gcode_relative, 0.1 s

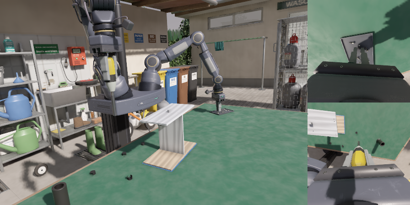R 421 -486 385, 0 0 -100, 27 -96 0, 33. L 423 474 25, 3 3 -100, -76 65 0, 10. Base. Camera 929 -908 436, -61 76 -23, 79 61 -7

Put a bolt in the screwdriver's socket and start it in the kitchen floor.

T1 G91 G1 X0.0 Y0.0 Z0.0 A0.0 B0.0 C0.0 S0.0
T2 G91 G1 X0.3 Y-0.1 Z-1.9
